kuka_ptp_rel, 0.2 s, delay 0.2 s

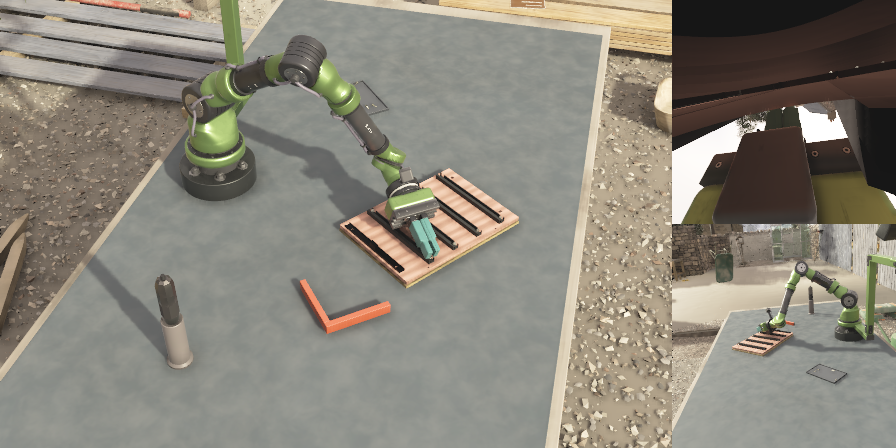R joints 22 52 28 110 -150 83 -56, 519 -153 46, 58 -72 -38, 78 63 0, 5. Camera 716 -1380 1203, -23 71 -66, 96 29 -2

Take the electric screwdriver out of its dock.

PTP_REL {A1 0.12, A2 -0.57, A3 0.17, A4 0.18, A5 0.41, A6 -0.24, A7 -0.24}
GRIP(20.3)
